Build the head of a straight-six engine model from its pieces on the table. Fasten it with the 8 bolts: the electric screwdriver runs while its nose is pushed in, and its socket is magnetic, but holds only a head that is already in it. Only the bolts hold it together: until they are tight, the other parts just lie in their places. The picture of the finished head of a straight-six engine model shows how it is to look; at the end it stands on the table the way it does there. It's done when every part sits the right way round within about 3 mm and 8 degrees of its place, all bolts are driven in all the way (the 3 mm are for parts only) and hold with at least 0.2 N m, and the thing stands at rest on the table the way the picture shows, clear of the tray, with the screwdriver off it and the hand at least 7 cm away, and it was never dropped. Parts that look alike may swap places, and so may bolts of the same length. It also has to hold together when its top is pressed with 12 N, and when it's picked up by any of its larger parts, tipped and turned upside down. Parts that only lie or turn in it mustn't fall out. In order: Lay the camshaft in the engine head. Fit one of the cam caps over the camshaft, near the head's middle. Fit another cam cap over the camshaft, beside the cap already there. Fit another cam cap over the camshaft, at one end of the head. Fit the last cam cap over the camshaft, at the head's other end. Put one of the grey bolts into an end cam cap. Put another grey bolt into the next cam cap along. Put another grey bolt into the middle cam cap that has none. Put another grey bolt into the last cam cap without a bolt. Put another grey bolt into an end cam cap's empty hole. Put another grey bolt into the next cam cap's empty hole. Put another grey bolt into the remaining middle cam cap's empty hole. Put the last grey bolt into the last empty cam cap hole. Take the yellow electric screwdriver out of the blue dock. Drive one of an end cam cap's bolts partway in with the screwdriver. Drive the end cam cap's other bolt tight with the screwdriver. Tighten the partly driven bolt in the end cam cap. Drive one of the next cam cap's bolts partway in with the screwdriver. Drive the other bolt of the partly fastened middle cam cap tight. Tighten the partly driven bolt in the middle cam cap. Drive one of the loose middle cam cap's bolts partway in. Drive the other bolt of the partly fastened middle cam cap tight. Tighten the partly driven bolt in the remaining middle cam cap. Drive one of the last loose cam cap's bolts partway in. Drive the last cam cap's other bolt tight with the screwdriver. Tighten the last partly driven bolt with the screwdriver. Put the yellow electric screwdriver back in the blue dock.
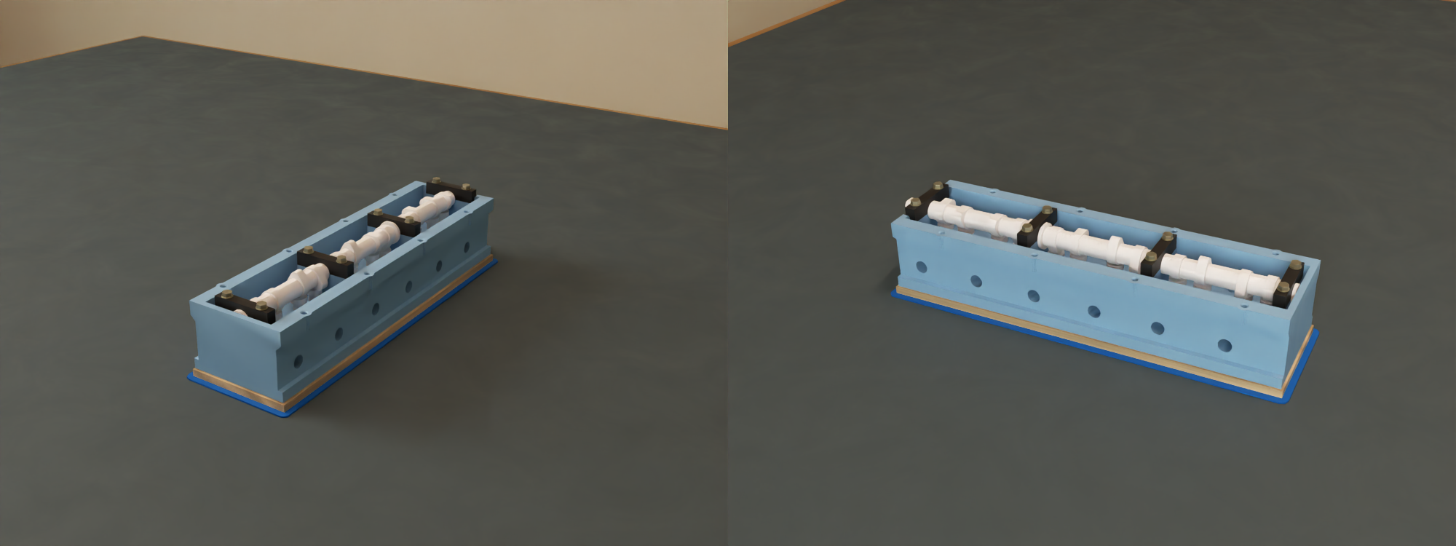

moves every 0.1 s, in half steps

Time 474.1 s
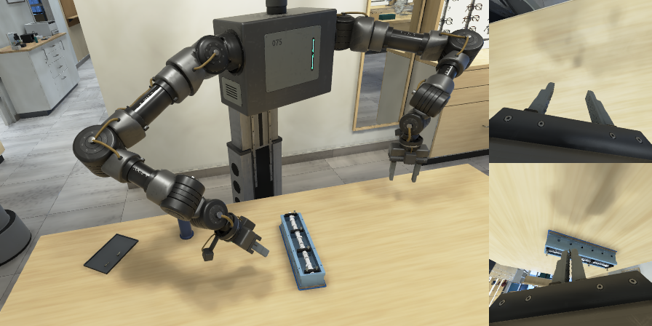C531 R503666402560579516444527578006e410589414 L626664476500600500597500474060e667566510

R588490533528534510500
R578494536525530509500
R567500532521524507500
R552508527516518503500
R535514521511514504500
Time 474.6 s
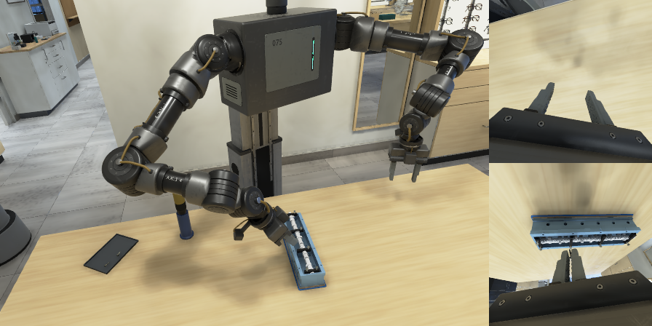C531 R523665411558580518465504594006e424601410 L626664476500600500597500474060e667566510

R519518513506508502500
R509518505502504501500
R502514501
R502510501
hold
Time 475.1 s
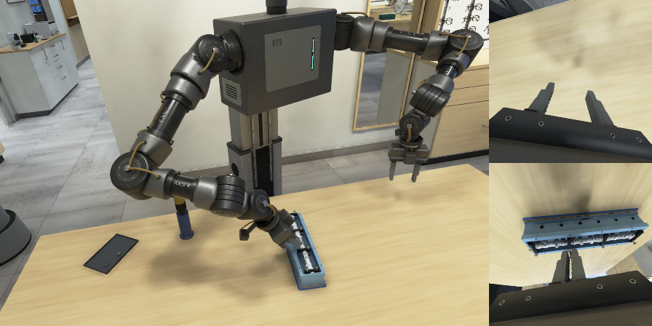C531 R527669413558580518470500596006e427605411 L626664476500600500597500474060e667566510

hold
hold
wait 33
R500502500
R498504499
R498508499502500501500
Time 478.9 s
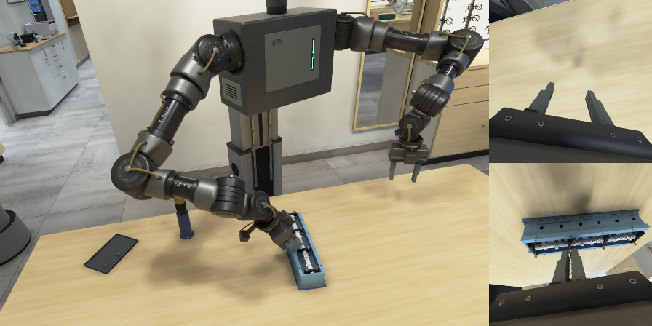C531 R527670413558580518470500596006e427605412 L626664476500600500597500474060e667566510

R500510500
R499510502
R500510500
R500508500
R500506500
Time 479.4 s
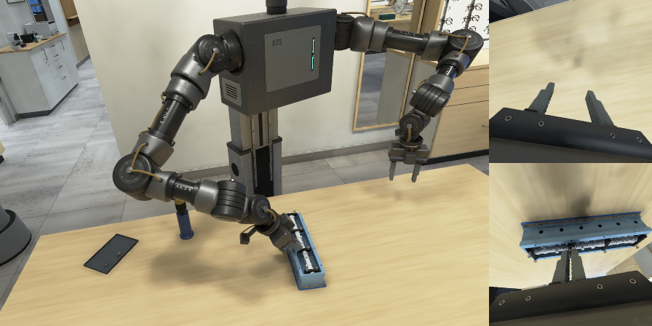C531 R527672413557580519470499596006e427606412 L626664476500600500597500474060e667566510

R500506500
R500504500
R500504500
R500506500
R499508502
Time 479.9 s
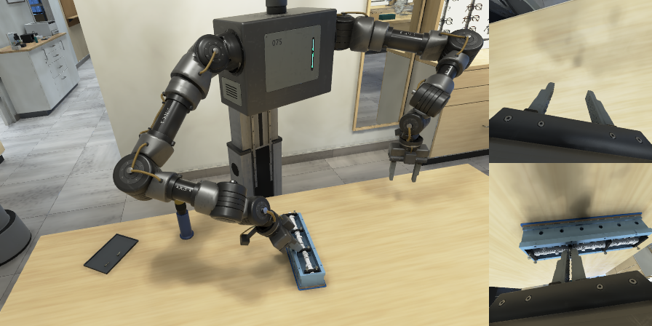C531 R527673413558579518470499595006e427607412 L626664477500600500597500474060e667566510

R500500500
hold
hold
hold
hold
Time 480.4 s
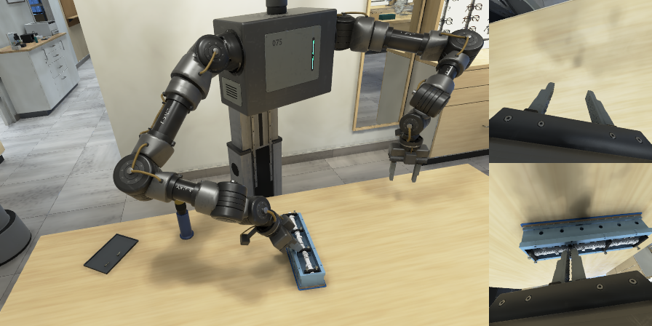C531 R527673413557580518470499596006e428607412 L626664476500600500597500474060e667566510

hold
hold
hold
hold
R497500501
R497502501
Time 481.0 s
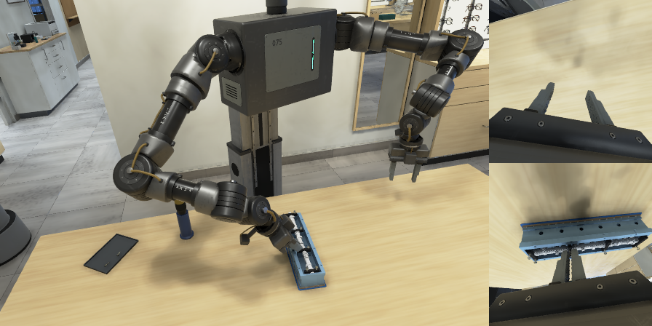C531 R527673413557580518470499596006e427607412 L626664476500600500597500474060e667566510

R499504502
hold
hold
hold
hold
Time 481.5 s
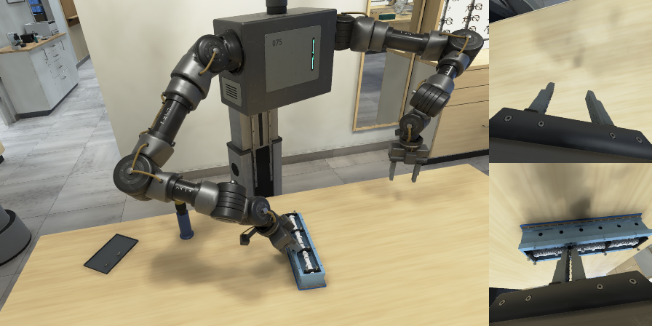C531 R527673413557580518470499596006e427607413 L626664476500600500597500474060e667566510

hold
hold
hold
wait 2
R500502500
R500504500
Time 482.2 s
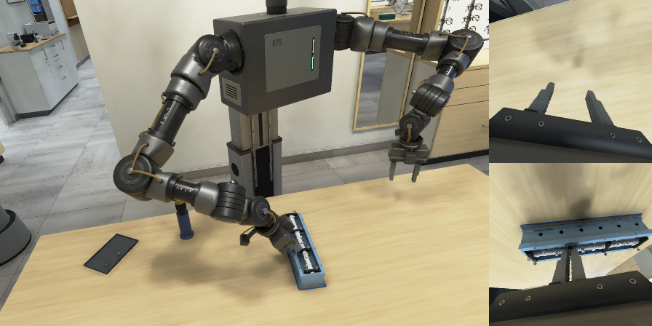C531 R527674413557580518470499596006e427607413 L626664476500600500597500474060e667566510

R500504500
R500506500
R500506500
R500504500
R500502500
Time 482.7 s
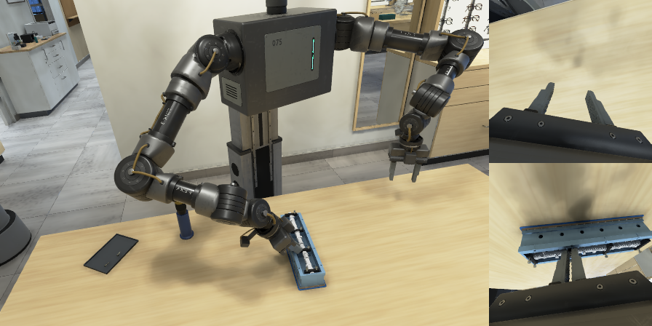C531 R527675413557580518470499596006e428607413 L626664476500600500597500474060e667566510

hold
hold
hold
hold
hold
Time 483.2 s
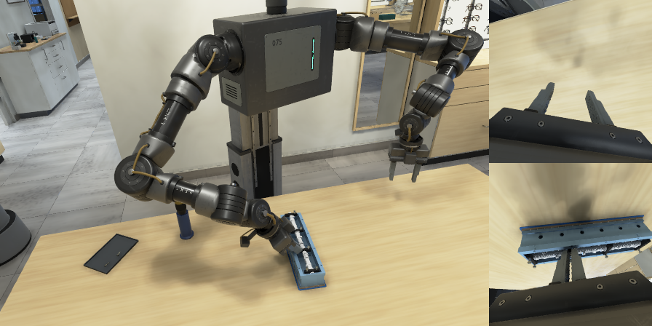C531 R527675413557580518470499596006e428607413 L626664476500600500597500474060e667566510

hold
hold
R500500500500500500514
R500500500500500500505
hold
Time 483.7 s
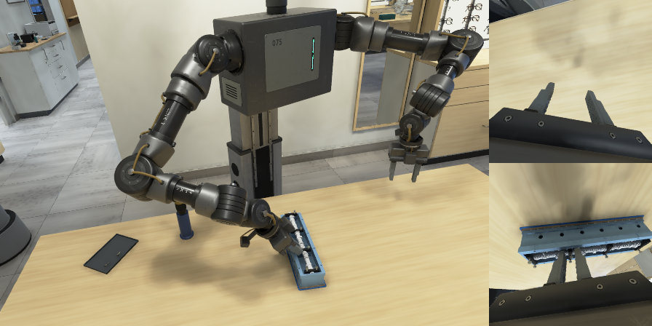C531 R527675413557580518470499596013e428608413 L626664476500600500597500474060e667566510

hold
hold
hold
hold
hold
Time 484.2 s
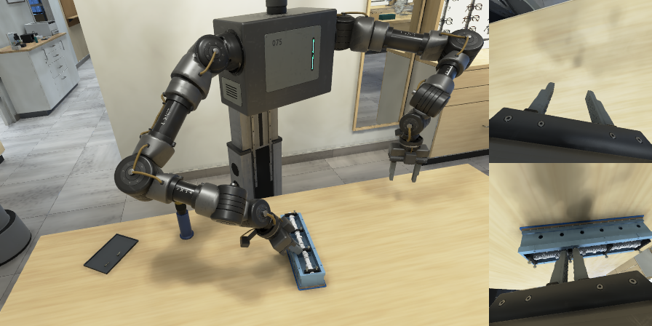C531 R527675413557580518470499596011e428608413 L626664476500600500597500474060e667566510

hold
hold
hold
hold
hold
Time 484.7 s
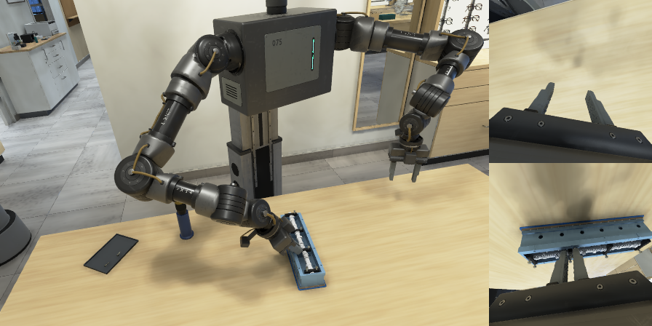C531 R527675413557580518470499596011e428608413 L626664476500600500597500474060e667566510

hold
hold
hold
hold
hold
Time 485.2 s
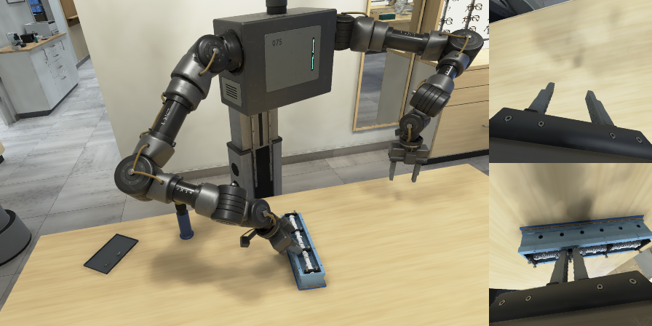C531 R527675413557580518470499596011e428608413 L626664476500600500597500474060e667566510

hold
hold
hold
hold
hold
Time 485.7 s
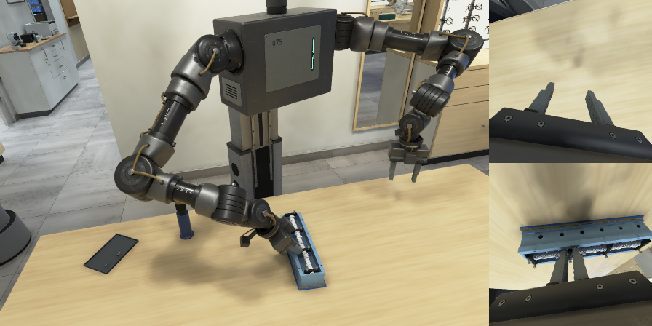C531 R527675413557580518470499596011e428608413 L626664476500600500597500474060e667566510

hold
hold
hold
hold
hold
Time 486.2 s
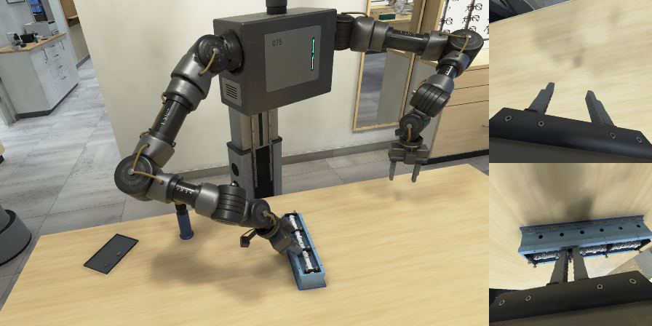C531 R527675413557580518470499596011e428608413 L626664476500600500597500474060e667566510

hold
hold
hold
hold
hold
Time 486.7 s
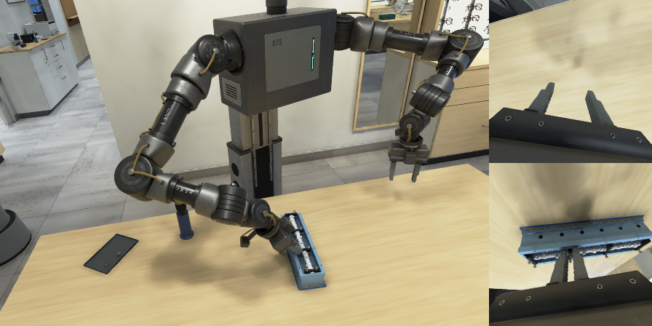C531 R527675413557580518470499596011e428608413 L626664476500600500597500474060e667566510

hold
hold
hold
hold
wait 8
R499498502
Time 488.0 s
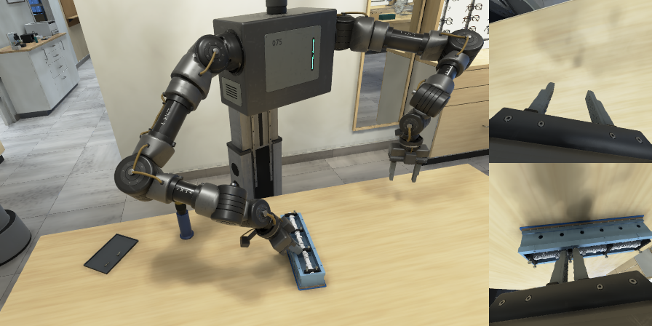C531 R527675413557580518470499596011e428608413 L626664476500600500597500474060e667566510

R501494503
R500490500
R498488499
R492486499504502501500
R483484500506506502500
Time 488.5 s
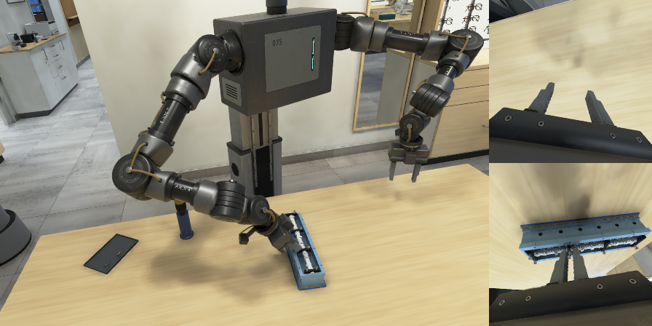C531 R526673413557580519471498596011e427606412 L626664476500600500597500474060e667566510

R468486501511510504500
R452492504516514508500
R434496502520520509500
R421500502525526513500
R410504502529528514500
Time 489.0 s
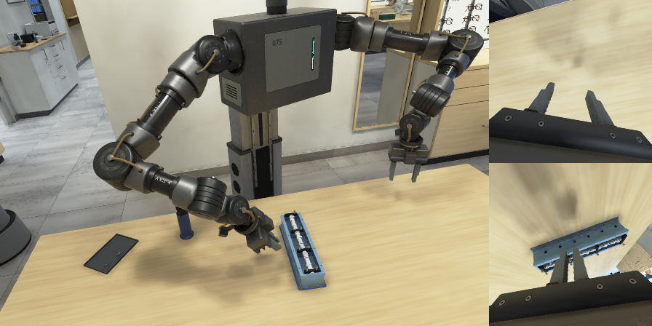C531 R512671413554581522487482597011e417599414 L626664476500600500597500474060e667566510

R404506502531530515500
R403506500530530517500
R403506498529530519500
R405506498529530519500
R404506500528532518500
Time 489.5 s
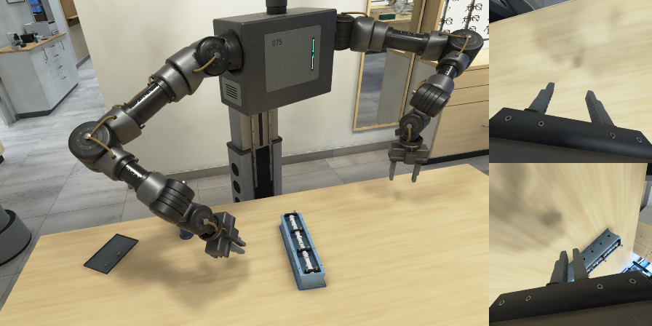C531 R484672413548582531522455586011e404587418 L626664476500600500597500474060e667566510

R404506502528532518500
R403506504527530520504
R401506503527530520500
R401508503526530522500
R402508502528532523497
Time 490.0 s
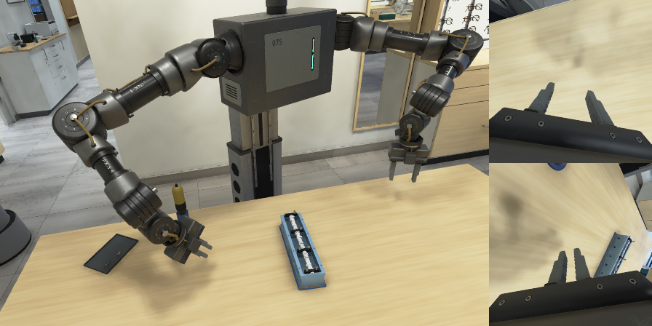C531 R461674414543582537550444566015e397575421 L626664476500600500597500474060e667566510

R402508502526532522500
R403506500526532524500
R402506502526530524500
R404506500524530523500
R403506500523530525500
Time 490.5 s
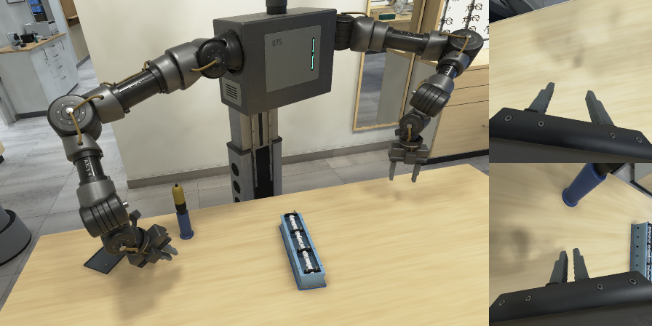C531 R433676414538581545579447530012e395571422 L626664476500600500597500474060e667566510

R404508500522530527500
R404508500524530528500
R403508504524530528500
R403508504522530527500e522532485
R409510506520528526500
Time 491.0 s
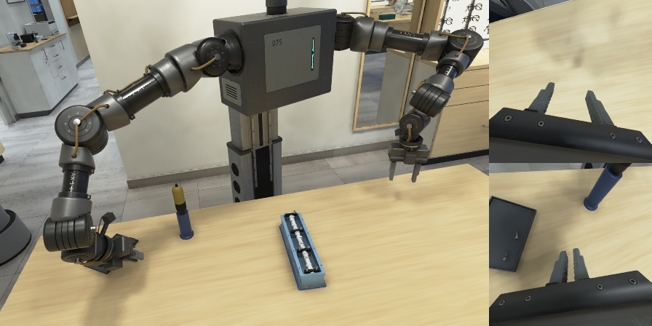C531 R410677414532580551593463499012e398577420 L626664476500600500597500474060e667566510

R416508504519526526500e548544466
R432506506517522523500e558546461
R447504500512516519500
R456506499509512516500
R456506497508510513500
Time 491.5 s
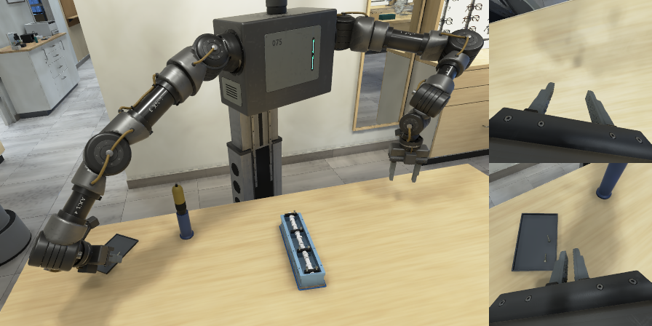C531 R393679415528578556596482477012e412589412 L626664476500600500597500474060e667566510

R452508498507512515500
R443512499510516519500
R443514499511516517500
R456514499510512514500
R470514502505508510500
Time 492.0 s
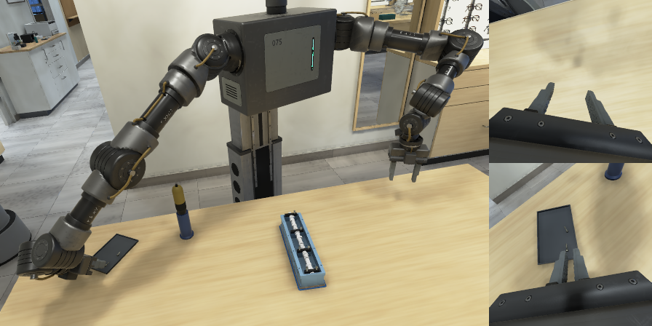C531 R380681414525577559593498464012e416597414 L626664476500600500597500474060e667566510

R485514501502504505500
R494510500
hold
hold
hold
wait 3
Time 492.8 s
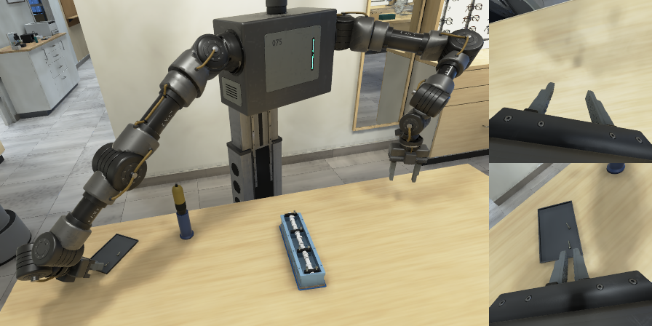C531 R378683414524576560593500462012e415600417 L626664476500600500597500474060e667566510

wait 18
R501500503
R502502507
R504504512
R507508517500502500500
R508510520
